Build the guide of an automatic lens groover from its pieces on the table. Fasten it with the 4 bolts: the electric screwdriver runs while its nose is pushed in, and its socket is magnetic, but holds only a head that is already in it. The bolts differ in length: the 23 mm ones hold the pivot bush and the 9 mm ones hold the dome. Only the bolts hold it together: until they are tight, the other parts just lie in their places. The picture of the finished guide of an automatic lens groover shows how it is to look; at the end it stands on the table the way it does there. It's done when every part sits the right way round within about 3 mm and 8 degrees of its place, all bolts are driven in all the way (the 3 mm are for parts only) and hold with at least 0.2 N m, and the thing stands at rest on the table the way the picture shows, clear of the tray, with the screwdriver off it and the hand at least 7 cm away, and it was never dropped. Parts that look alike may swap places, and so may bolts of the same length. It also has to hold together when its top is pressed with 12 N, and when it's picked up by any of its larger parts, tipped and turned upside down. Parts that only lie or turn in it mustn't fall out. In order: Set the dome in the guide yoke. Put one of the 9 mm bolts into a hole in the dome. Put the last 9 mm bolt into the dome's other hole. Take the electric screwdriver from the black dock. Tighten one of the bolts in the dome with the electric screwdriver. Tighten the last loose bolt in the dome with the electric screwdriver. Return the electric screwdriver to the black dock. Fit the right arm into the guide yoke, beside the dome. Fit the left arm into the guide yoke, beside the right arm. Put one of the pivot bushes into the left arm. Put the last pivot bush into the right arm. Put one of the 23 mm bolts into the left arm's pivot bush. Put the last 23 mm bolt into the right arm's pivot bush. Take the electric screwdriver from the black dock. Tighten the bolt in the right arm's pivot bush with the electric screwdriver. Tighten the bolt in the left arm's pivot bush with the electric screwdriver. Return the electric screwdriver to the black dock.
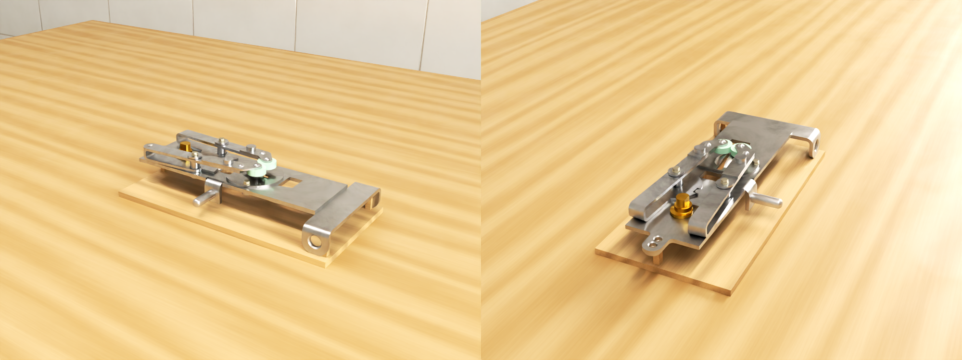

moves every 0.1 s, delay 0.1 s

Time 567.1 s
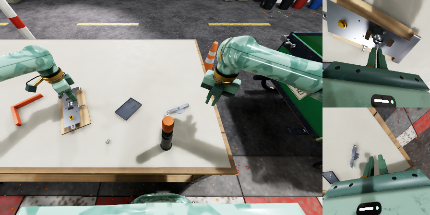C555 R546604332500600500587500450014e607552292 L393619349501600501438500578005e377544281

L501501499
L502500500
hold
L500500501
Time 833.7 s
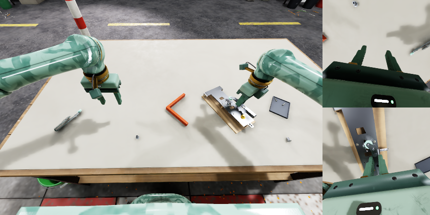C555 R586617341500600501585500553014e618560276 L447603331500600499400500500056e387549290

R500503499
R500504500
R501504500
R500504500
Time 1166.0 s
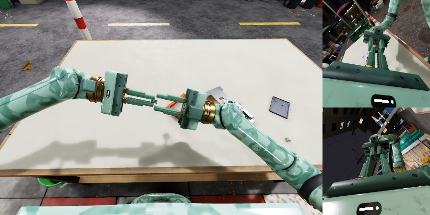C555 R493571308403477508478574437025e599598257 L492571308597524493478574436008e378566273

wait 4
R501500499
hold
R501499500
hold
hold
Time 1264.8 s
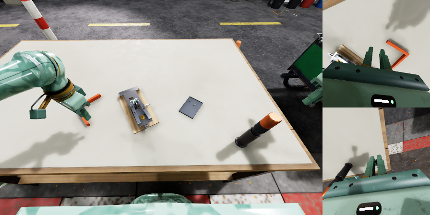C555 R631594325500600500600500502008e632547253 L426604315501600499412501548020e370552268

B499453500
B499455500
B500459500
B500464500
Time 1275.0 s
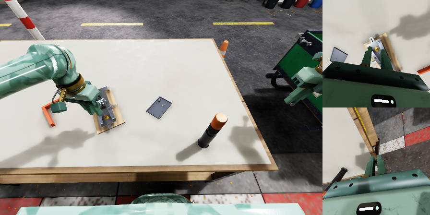C555 R611597328488599493598511481008e629551260 L439602319512599494402512512024e376553277

R452507506495515510500 L533496510495473493500
R451506506495515510500 L534496511495473493500
R451505506494515509500 L534495513495473492503
R451505506494515509500 L535494513495473492500
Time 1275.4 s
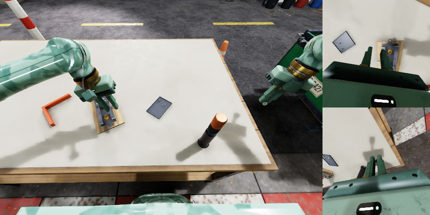C555 R590600330473595489589520458008e625555267 L454600324525597493407522471028e382554284

R451505507495515510500 L534494512495473493496
R451506507495515510500 L534494511495473493500
R451507507495515509500 L533494511495473492500
R451508507495515509500 L533495511495473492500
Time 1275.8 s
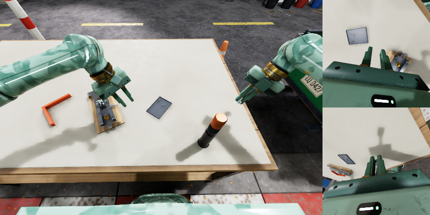C555 R569603333458590489574527438008e620559273 L468598330536593498429526435024e389555290

R450507507495515509500e485519510 L533496512496473493500
R451505507495515509500 L533496512496473493500
R451504508495515510500 L533495512495473493505
R453504508495515510500 L531495513495473493500
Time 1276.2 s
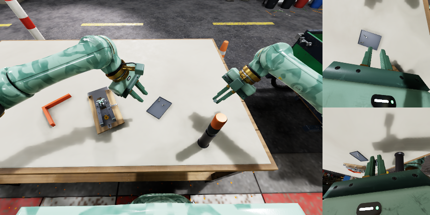C555 R547606337444582492554529421008e614567278 L483597335545589507463526411029e396556295

R453505508495515509500 L530495514496473493497
R453506508495515509500 L527498512496476493500
R452505509495515509500 L523502510497480494500
R453506510495515509500 L518507507498489497500
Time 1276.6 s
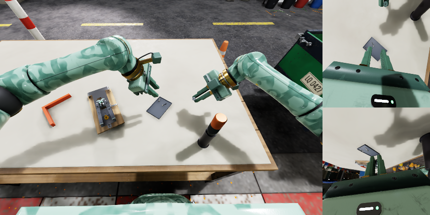C555 R529608340434575498534527410008e608572281 L493596340548586517496521402026e402557298

R454507511495515509500 L513510505500496499500
R455506510496516509500 L509512504
R459505509496515508500 L507512503
R472503505497510506500 L504508501
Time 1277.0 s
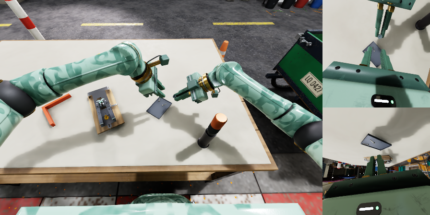C555 R509610344425566507510523403008e598579284 L499600342548585519503520402026e407559299

R487502503499505503500 L502504501
hold
R500500500
L500499499
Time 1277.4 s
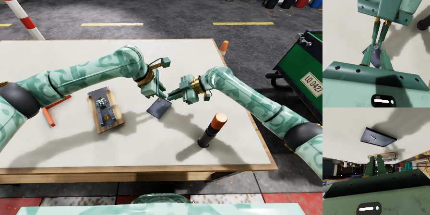C555 R504611345423563511503521402008e594582285 L500602343549585519503521402026e409561300

hold
hold
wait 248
L503504501
L507511503500500499500
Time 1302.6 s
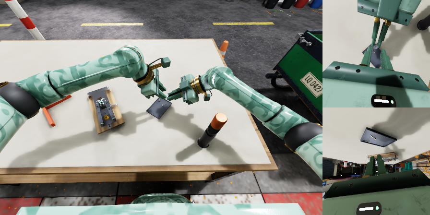C555 R504611345423563511503521402008e594582285 L500602343549585519503521402026e409561300

L509513503
L507511503500500499500
L504506501
hold
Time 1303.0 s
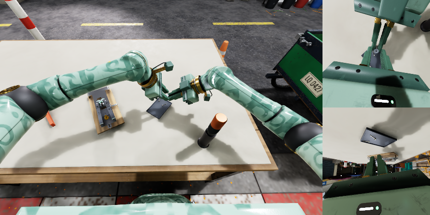C555 R504611345423563511503521402008e594582285 L503607345550585519503521402026e412564300

hold
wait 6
L500498500
hold
hold
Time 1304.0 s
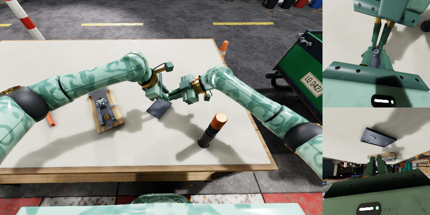C555 R504611345423563511503521402008e594582285 L503607345550585519503521402026e412564300

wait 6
L500499500500500500475
hold
hold
hold
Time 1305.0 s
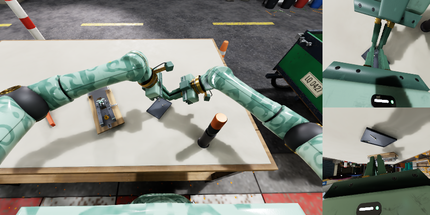C555 R504611346423563511503521402008e594582285 L503607345550585519503520402014e412564300

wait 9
R500500499500500500515
R500500499500500500512
L500500499
hold
hold
R500499499500500500507
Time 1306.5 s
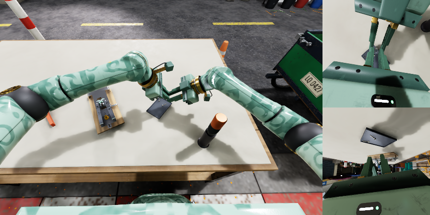C555 R504611345423563511503521402023e594582285 L503607345550585519503521402014e412564300

hold
hold
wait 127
R500499500 L499499499
R505495499 L492493497500501501500
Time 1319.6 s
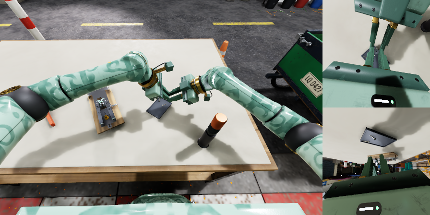C555 R504611345423563511503521402020e594582285 L503607345550585519503521402014e412564300

R511490498 L483485495500503502500
R517488497501499499500 L471487494501510505500
R521489496501497498500 L462495493501518510500
R527493494503492493500 L456500493501522512500
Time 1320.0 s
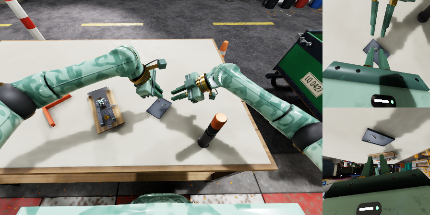C555 R510607345424564511504521402020e598580284 L494603343547587515492522403014e407561299

R533496492505486486500e512484503 L452500492502523513500
R537498490505482482500 L450502492502523514500
R539498491506481481500 L450503493502523514500
R540498491506480481500 L452503493501523514500
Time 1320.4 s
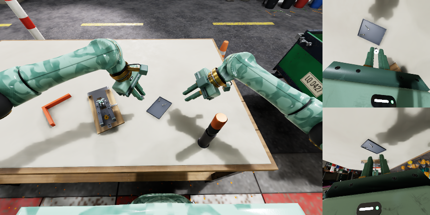C555 R526606341439580501532525409020e605571284 L471604339531595504452519414014e395555295

R540498491506480480500 L453503493501523514500
R540497491506481480500 L451503494501523514500
R541497491506481480500 L448503494501523513500
R540498491505481481500 L452504494502522513500
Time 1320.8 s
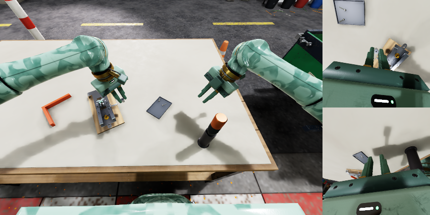C555 R541605338461592496559521422020e609564285 L453605337514599499427510432014e390552292

R539499492505481481500 L459505495502521512500
R539498492506481481500 L472509497501514508500
R540497493506481481500 L485514498500506504500
R529498495504486485500 L494513499
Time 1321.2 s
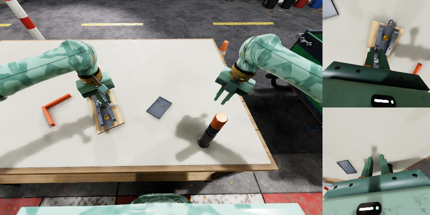C555 R560604334492600498584506446020e614557283 L438610335500600499412500453014e384552287

R516499498502492492500 L500508499
R506500499501497497500
hold
R500500499500500499500
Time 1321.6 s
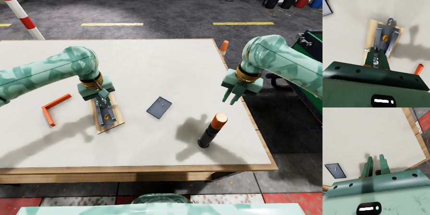C555 R564604333499600500588501452020e615556282 L438612335500600499412500453014e384554286

L500500500
hold
hold
hold
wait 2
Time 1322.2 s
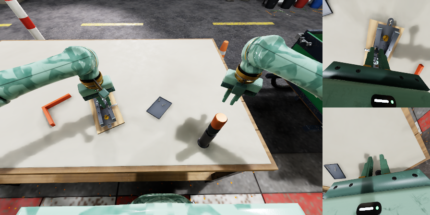C555 R564604333500600500588500452020e615556282 L438612335500600499412500453014e384554286

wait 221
L500500499
L500504499501500500500
L499507499
L498506499
L499504499
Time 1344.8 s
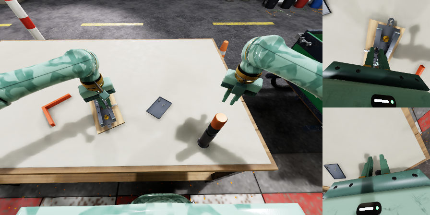C555 R564604333500600500588500452020e615556282 L438614335500600500412500453014e384555286

hold
L500500500
hold
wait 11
L501500500500500501500
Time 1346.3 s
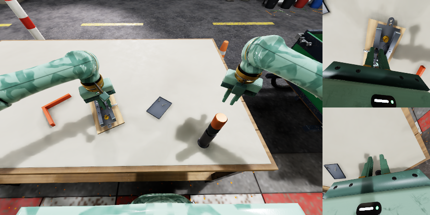C555 R564604333500600500588500452020e615556282 L437615335500600500412500453014e384555286

L501501501
L500501501
L499501500
hold
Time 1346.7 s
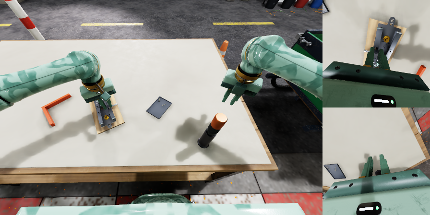C555 R564604333500600500588500452020e615556282 L438615335499600500412499453014e385555286

hold
L500500499
L500501499
hold
L500500500
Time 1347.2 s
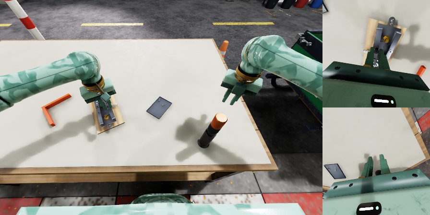C555 R564604333500600500588500452020e615556282 L438616335499600500412499453014e385556286

L500500500
L500501500
L500501500
L500501500
L500502500
L500503500
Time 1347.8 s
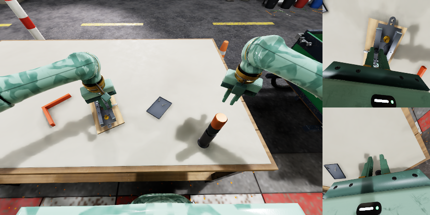C555 R564604333500600500588500452020e615556282 L438616335499600500412499453014e385556286

L501503500
L501503500
L500504499
L500504499
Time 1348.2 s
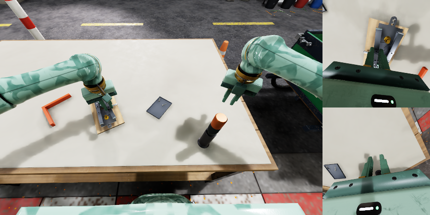C555 R564604333500600500588500452020e615556282 L438618335499600500412499453014e385557286

L500503499
L499504499
L500500500
hold
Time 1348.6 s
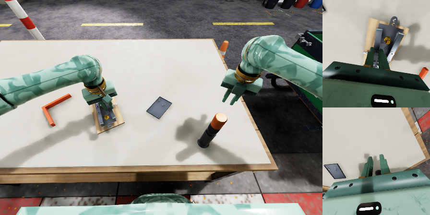C555 R564604334500600500588500452020e615556282 L438619336499600500412500453014e385557286

hold
L500500499
hold
hold
hold
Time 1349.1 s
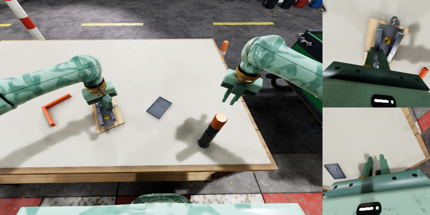C555 R564604333500600500588500452020e615556282 L438619335499600500412499453014e385557286

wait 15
L500500499500500500514
L500500499500500500508
hold
hold
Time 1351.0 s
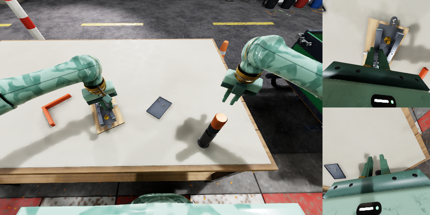C555 R564604333500600500588500452020e615556282 L438619335499600500412499453014e385557286

hold
hold
hold
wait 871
L501494500
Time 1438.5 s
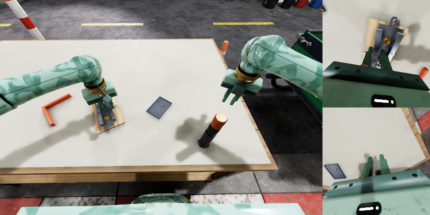C555 R564604333500600500588500452020e615556282 L438619335499600500412499453022e385557286

L502484500
L509480501500494499503
L522488504500483497500
L535498506499473495497
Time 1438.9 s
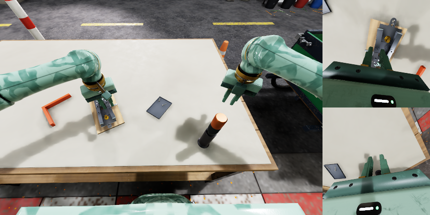C555 R564604333500600500588500452020e615556282 L440614336500600500413500450022e386555287

L545504508498467494500
L550507509498465494500
L552508510499464493500
L551509510499463493497
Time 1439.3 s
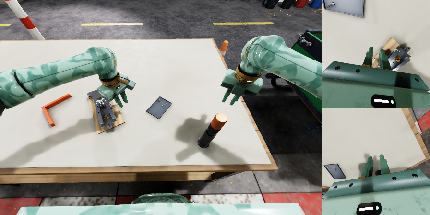C555 R564604333500600500588500452020e615556282 L457615339508600499444504417019e396556295

L549510510499464493507
L549510510499464493500
L548509510499464493500
L548508510499463493497
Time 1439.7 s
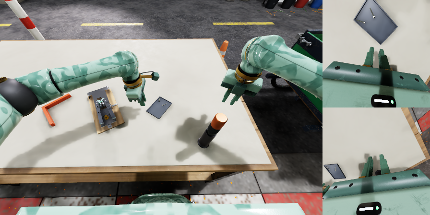C555 R564604333500600500588500452020e615556282 L479619344517599503496504400016e410559301

L548508510499463493500
L541506509500469494500
L524502506500482496500
L509500503500492498500
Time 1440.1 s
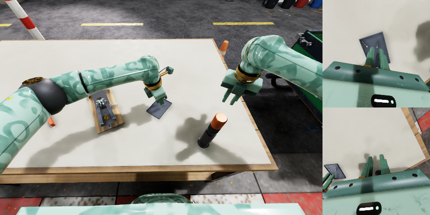C555 R564604333500600500588500452020e615556282 L499622348522597512549500413013e426562304

hold
hold
hold
hold
hold
